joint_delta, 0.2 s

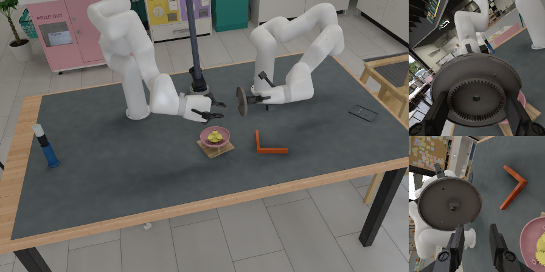R joints 127 -5 -105 141 93 58 -68, 415 5 199, 0 94 -33, 30 -31 -90, 36. L joints 89 -69 -94 151 36 38 -159, 408 125 216, -1 -100 0, -82 1 -57, 75. Camera 1552 -257 1082, -74 13 -66, 22 97 -6

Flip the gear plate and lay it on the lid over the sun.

R516397477500511493482500 L508483504506489475510491
